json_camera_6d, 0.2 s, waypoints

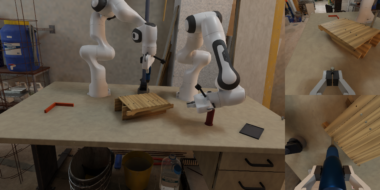R 38 -163 1207, -3 90 44, -25 42 -87, 36. L 259 56 1031, -95 19 24, 17 -32 93, 2. Camera 515, 5 -94 -33
{"right": {"position": [0.038, -0.163, 1.207], "rotation": [0.967, 0.134, -0.215, -0.252, 0.419, -0.872], "gripper": 0.036}, "left": {"position": [0.259, 0.056, 1.031], "rotation": [-0.258, -0.927, -0.272, 0.169, -0.320, 0.932], "gripper": 0.002}}

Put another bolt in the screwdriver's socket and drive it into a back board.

{"right": {"position": [0.030, -0.149, 1.184], "rotation": [0.968, 0.125, -0.218, -0.251, 0.556, -0.793], "gripper": 0.027}, "left": {"position": [0.259, 0.056, 1.032], "rotation": [-0.258, -0.927, -0.272, 0.169, -0.321, 0.932], "gripper": 0.000}}
